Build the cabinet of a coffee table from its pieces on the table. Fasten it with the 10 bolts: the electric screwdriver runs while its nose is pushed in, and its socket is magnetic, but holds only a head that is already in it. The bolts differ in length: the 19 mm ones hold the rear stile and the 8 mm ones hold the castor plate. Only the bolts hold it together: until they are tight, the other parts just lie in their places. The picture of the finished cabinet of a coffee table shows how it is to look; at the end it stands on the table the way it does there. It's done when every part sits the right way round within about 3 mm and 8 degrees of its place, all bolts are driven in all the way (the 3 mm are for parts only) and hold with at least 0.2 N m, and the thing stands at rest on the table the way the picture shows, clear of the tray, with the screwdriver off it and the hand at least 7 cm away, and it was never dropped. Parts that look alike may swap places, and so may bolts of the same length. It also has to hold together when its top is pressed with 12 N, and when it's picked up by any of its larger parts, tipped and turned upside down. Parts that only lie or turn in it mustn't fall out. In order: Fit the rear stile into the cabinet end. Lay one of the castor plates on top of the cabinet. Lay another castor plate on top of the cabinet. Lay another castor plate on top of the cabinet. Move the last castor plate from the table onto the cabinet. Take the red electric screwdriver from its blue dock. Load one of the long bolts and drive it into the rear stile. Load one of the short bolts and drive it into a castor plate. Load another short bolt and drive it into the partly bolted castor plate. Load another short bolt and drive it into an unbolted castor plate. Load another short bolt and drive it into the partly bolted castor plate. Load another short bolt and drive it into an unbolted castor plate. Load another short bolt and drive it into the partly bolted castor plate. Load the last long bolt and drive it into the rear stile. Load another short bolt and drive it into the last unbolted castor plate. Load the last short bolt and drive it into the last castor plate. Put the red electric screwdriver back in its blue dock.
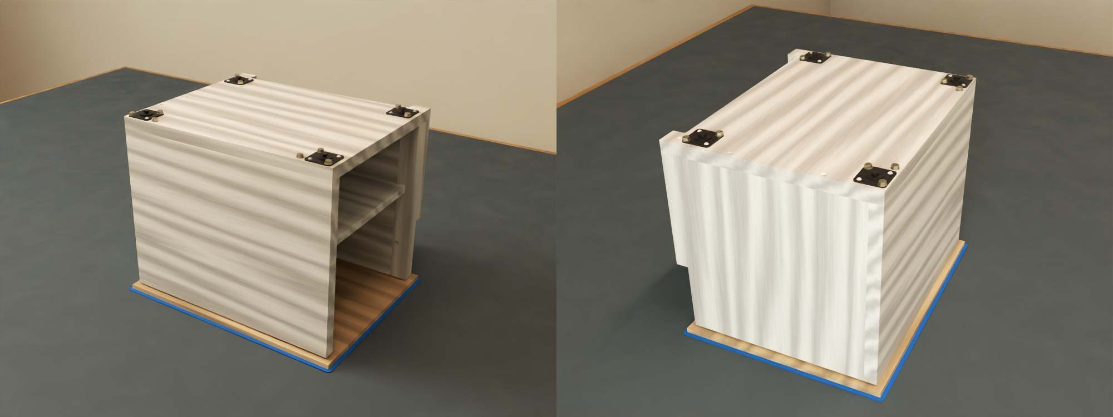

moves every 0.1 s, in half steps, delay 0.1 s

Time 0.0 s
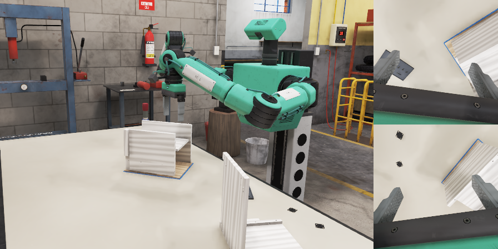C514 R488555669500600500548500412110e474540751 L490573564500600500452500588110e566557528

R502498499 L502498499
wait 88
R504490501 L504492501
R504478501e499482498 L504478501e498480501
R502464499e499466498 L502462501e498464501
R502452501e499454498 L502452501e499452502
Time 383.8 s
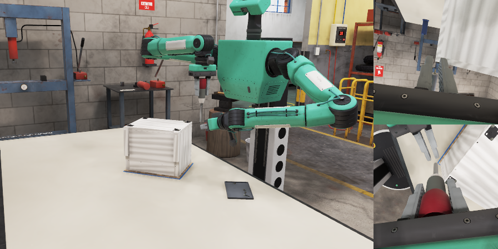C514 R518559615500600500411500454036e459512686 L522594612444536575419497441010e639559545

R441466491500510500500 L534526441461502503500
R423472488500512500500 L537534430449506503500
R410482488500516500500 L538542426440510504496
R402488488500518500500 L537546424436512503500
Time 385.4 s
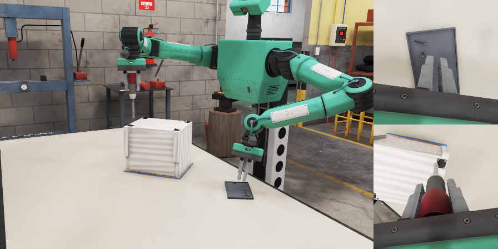C514 R445555601501600500400501494036e454512694 L557631547483594471407494535009e651545544

R497508503 L513528481484508490500
R501504504 L506520494
L502512501
L501504502
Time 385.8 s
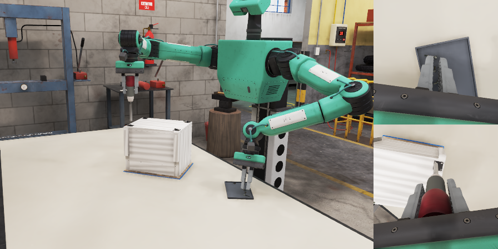C514 R444557601500600499400500495036e454513694 L558636544486593465408500539009e649547544

hold
hold
hold
hold
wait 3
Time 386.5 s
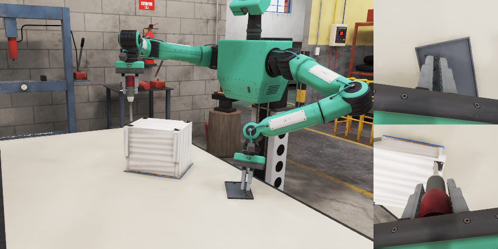C514 R444557601500600499400500495036e454513694 L558636544486593465408500539009e649547544

hold
hold
hold
hold
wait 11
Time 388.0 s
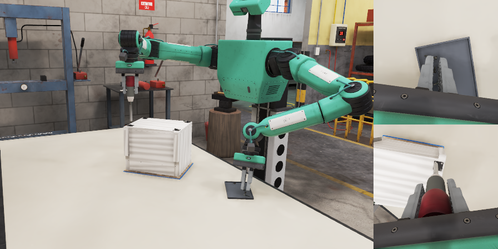C514 R444557601500600499400500495036e454513694 L558636544486593465408500539009e649547544

hold
hold
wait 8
R501498504
R503504503
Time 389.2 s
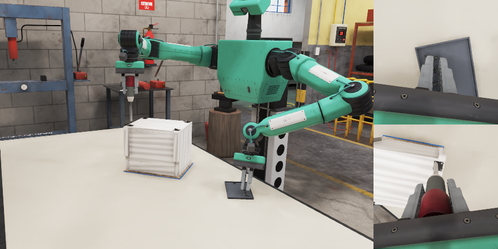C514 R444557601500600499400500495036e454513694 L558636544486593465408500539009e649547544

R505512503
R503512503
R501510504
R501508504
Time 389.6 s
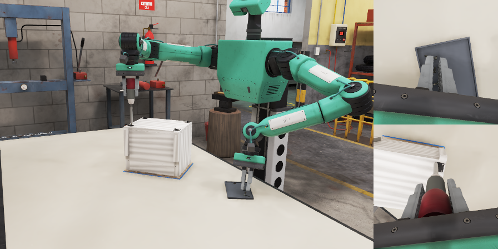C514 R444560601500600499400500495036e454514694 L558636544486593465408500539009e649547544

R503508503
hold
hold
hold
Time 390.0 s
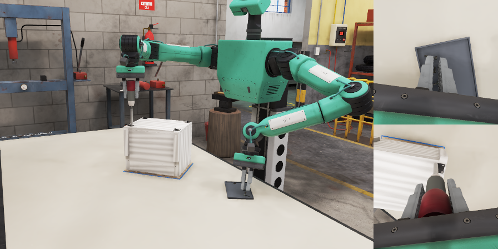C514 R445561601500600499400500495036e454515694 L558636544486593465408500539009e649547544

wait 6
R499498504
R499502504
hold
hold
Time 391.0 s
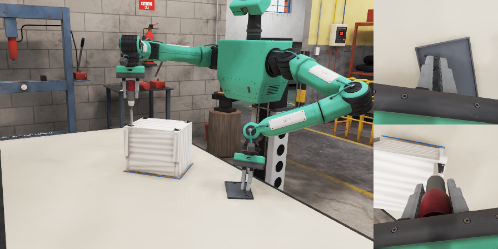C514 R444561601500600499400500495036e454515695 L558636544486593465408500539009e649547544

hold
hold
hold
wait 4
R501502504
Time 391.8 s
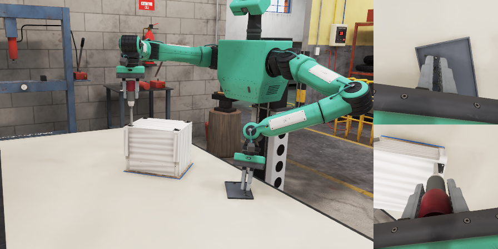C514 R444561601500600499400500495036e454515695 L558636544486593465408500539009e649547544

R501506504
R501508504
hold
hold
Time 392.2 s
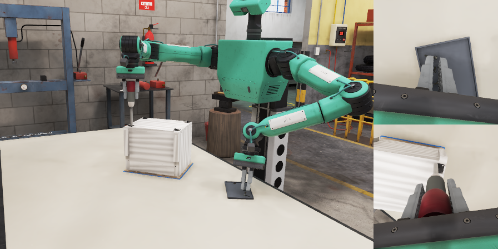C514 R445562601500600499400500495036e454516695 L558636544486593465408500539009e649547544

hold
hold
L501500502
R501506504 L499504504
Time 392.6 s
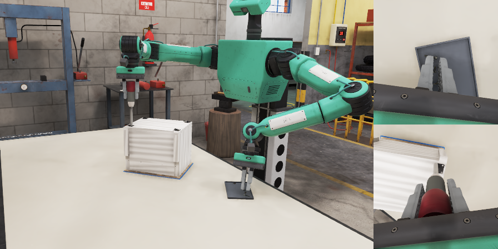C514 R445562601500600499400500495036e454516695 L558636544486593465408500539009e649547544

L500508508
L500510508
L502512506
R501506504 L501510504
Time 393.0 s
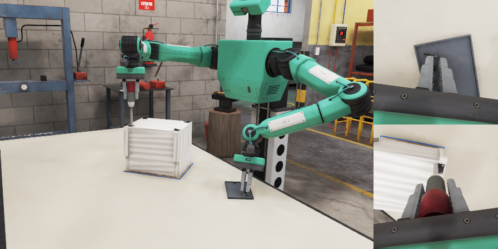C514 R445562601500600499400500495036e454516695 L558638545486593465408500539009e649548544

L499504502
hold
L501498502
R501506504 L501498502500500500503
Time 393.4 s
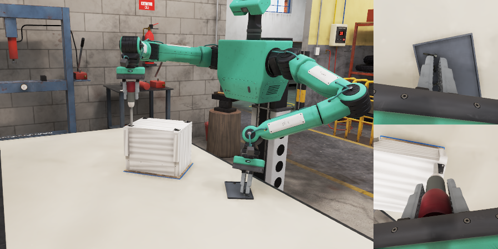C514 R445562601500600499400499495036e454516695 L558640545486593465408500539009e648549544

L501498502500500500503
L501498502498500499495
hold
R501506504 L499498502500500500500
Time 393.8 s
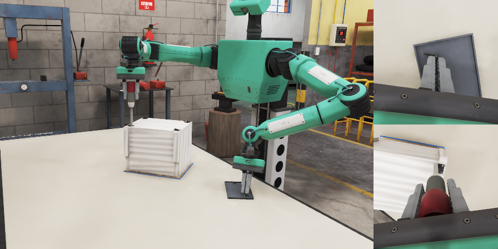C514 R445562601499600499400499495036e454516695 L558640545486592465408501539004e648549544

hold
hold
R501506504 L501498504
L504498505502500499500
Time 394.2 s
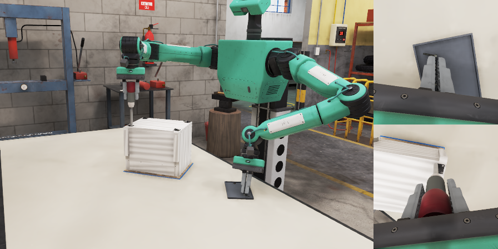C514 R445563601499600499400499495036e454516695 L558640545486593465408501539004e648549544

L502498508508500498500
R501506504 L502500508513500494500e490492495
R501506504501500498500 L502502506522500489500
L502502506529500487500
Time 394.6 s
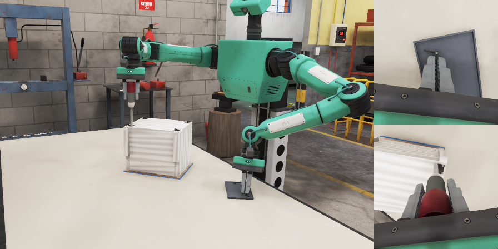C514 R445563601500600499400500495036e454516695 L559640546490596474408501539004e647548543

R501506504 L500504506531500486500
L500504506528500487500
R501506504 L499502504517500493500
L501502504
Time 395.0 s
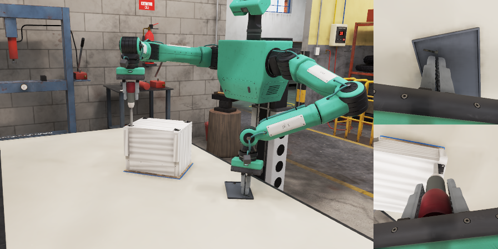C514 R444563601500600499400500495036e454516695 L559641547498600493408501539003e645548542

hold
hold
R501506504 L501502502500500500495
hold
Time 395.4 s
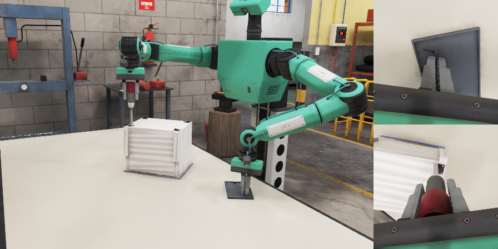C514 R444563601500600499400500494036e454516694 L559641547498600493408501539003e645548542

hold
hold
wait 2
L502500501
L502494501
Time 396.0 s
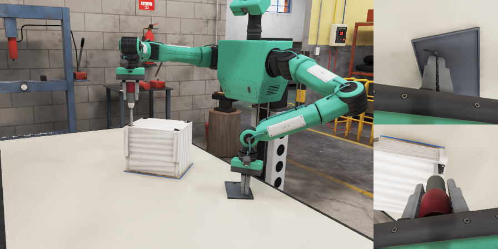C514 R444563601500600499400500495036e454516694 L559641547498600494408500539002e645548542

R501506504 L501486502
L501474502498500501500
L501470504
L501474504
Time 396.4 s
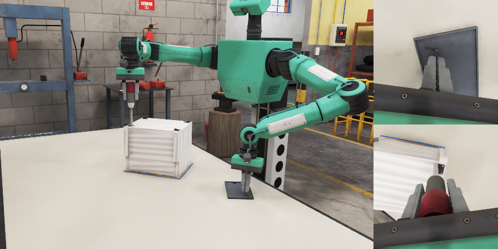C514 R444563601500600499400500495036e454516694 L559637547497600493408500539002e646546542

L501482502
R501508504
hold
hold
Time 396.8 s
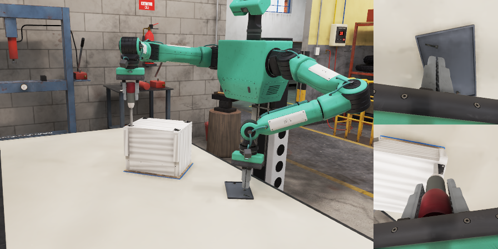C514 R444563601500600499400500495036e454516694 L559635547498600493408501539002e647545542

hold
hold
hold
hold
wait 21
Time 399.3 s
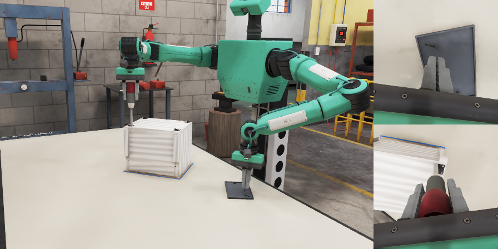C514 R444563601500600499400500495036e454517694 L559635547498600493408500539002e647545542

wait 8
R501502504 L497494509502498501500
R501496504 L491490517505496503500
R501488504 L484482530510492505500
R504480505 L476474545516486510500
R515468508500492500500 L468466560521480514500
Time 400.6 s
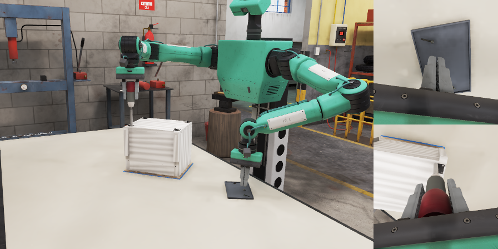C514 R444562601500600500400500495036e454516695 L556633551495600498406496535002e647545542

R531458512500484500500 L462458574528476517500e493496498
R550466514500472500500 L458454582534472517500
R565474516500460500500 L454454583541470517500
R581480517499450498500 L453452586546468515500
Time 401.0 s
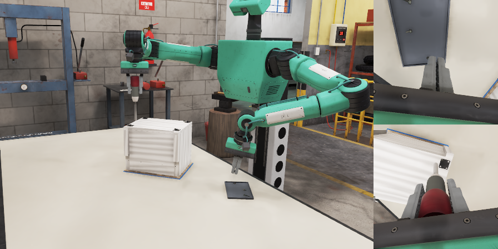C514 R450556603500600500401500483036e453513696 L549625564483598514403481517002e646545542

R592486520499442498500 L455450585548466514500
R603492523500438500500 L454450587552466513500
R609492521500436500500 L452450588554468511500
R609492521502438499500e507494488 L452452588555472508500e484520501
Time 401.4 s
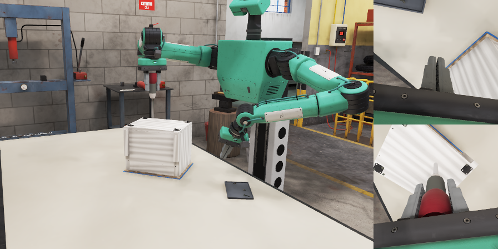C514 R472553607500600500420500440036e453512698 L538614584465583544407470480002e646548543

R607494522501438498500 L454452587557474508500
R605496522501436498500 L454452587558476505500
R605496522502436499500 L455452587557478501500
R603494521500438500500 L459456579552482501500
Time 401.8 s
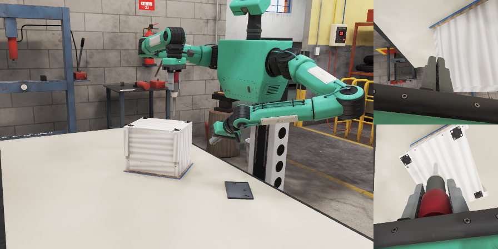C514 R492553611501600500451501413036e454511695 L528605600452561563413478455002e643552543

R594496519499442498500 L466458567544486501500
R580504515499450498500 L475464549534492500500
R565512514500460500500 L483470532523496499500
R543514510500474500500 L489480518513498500500
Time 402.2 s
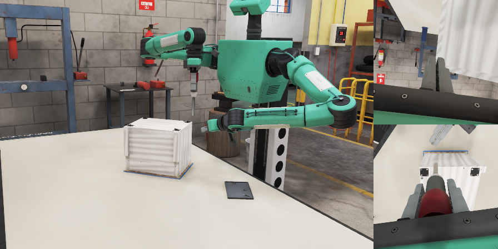C514 R512553614500600500491500400036e457512689 L521596614445538574419496442002e638560545

R525516507500484500500 L497488509506498500500
R512514505
R506512505
hold
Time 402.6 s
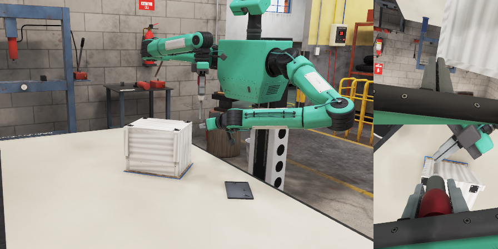C514 R518557615500600501505501400036e459514686 L519594616444533576419500441002e638562545

hold
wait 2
R501498502
hold
hold
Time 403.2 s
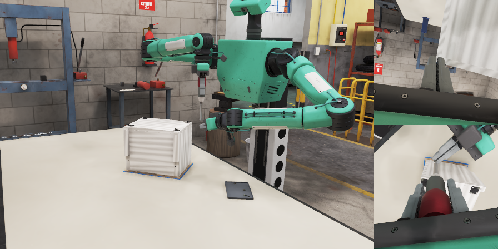C514 R518558615500600501505501400036e459515686 L519594616444533576419499441002e638562545

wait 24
R503500503
R506508505
R508512506
R504510505 L501496502
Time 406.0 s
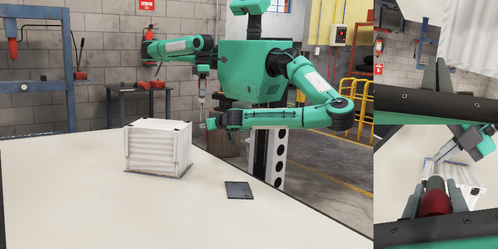C514 R519560616500600501505501400036e459516685 L519594616444533576419499441002e638562545

R501508504
R499506504
R501502504500514500500
R501502502500536500500
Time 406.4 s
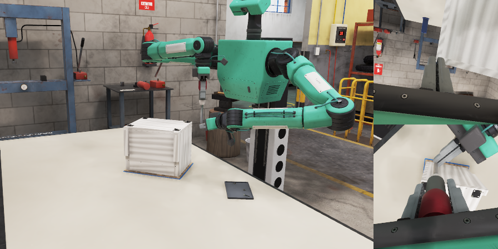C514 R519561616500600501501501400036e458517685 L519594616444533576419500441002e638562545

R501500502500554500500
R501500504500562500500 L499496504
R499500504500566500500
R501500504500566500500
